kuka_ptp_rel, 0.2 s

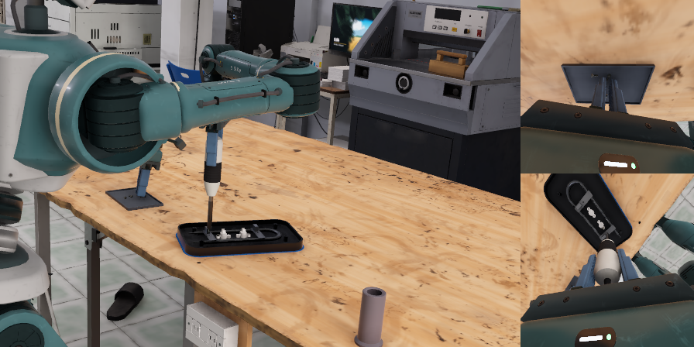R joints 96 16 -90 96 -84 91 -49, 420 1 196, 0 1 -100, -77 -64 0, 37. L joints 88 53 -112 89 92 -75 -167, 451 334 23, -16 7 -99, -38 -93 0, 8. Torso joints 351. Base. Camera -485 -1133 592, 65 71 -28, 75 -66 6

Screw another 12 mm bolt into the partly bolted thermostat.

R: GRIP(0.1)
L: PTP_REL {A1 -0.38, A2 -0.15, A3 -0.04, A4 -0.23, A5 -0.14, A6 0.34, A7 -0.01}
L: GRIP(8.9)
